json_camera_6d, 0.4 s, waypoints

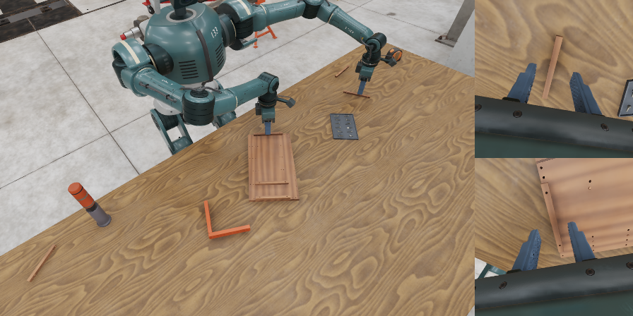R 119 -122 1133, 8 64 76, -1 77 -64, 40. L 547 -309 1263, 7 64 76, -44 71 -55, 50. Base. Camera 851, -7 -64 -76
{"right": {"position": [0.119, -0.122, 1.133], "rotation": [0.997, -0.041, -0.063, -0.009, 0.767, -0.641], "gripper": 0.040}, "left": {"position": [0.547, -0.309, 1.263], "rotation": [0.897, 0.295, -0.329, -0.437, 0.709, -0.554], "gripper": 0.050}, "base": [0.000, 0.000, 0.000]}

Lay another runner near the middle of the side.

{"right": {"position": [0.119, -0.122, 1.133], "rotation": [0.997, -0.042, -0.063, -0.009, 0.767, -0.642], "gripper": 0.040}, "left": {"position": [0.555, -0.304, 1.266], "rotation": [0.897, 0.295, -0.329, -0.437, 0.709, -0.554], "gripper": 0.024}, "base": [0.000, 0.000, 0.000]}
